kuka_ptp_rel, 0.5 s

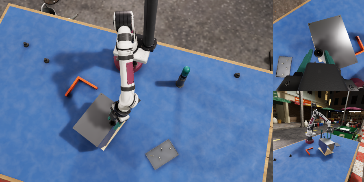R joints -20 16 110 -42 54 65, 405 58 204, 29 -26 -92, -66 -75 0, 42. Camera 560 228 1307, -29 -10 -95, -29 96 -1

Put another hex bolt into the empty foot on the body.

PTP_REL {A1 -0.36, A2 -0.46, A3 -1.68, A4 0.04, A5 2.68, A6 -1.30}
